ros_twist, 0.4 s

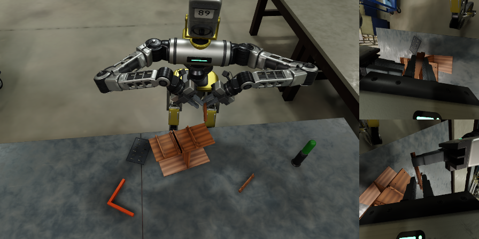R 344 1 1084, 0 71 -71, 0 71 71, 16. L 306 35 1054, 0 -71 -71, 0 71 -71, 17. Base. Camera 1067 -77 1880, -62 0 -78, -4 100 3

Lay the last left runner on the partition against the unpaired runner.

right_twist: {linear: {x: 0.001, y: 0.015, z: -0.016}, angular: {x: 0.00, y: 0.00, z: 0.00}}
right_gripper: {position: 0.016}
left_twist: {linear: {x: 0.000, y: 0.000, z: 0.000}, angular: {x: 0.00, y: 0.00, z: 0.00}}
left_gripper: {position: 0.000}
cmd_vel: {linear: {x: 0.000, y: 0.000}, angular: {z: 0.000}}
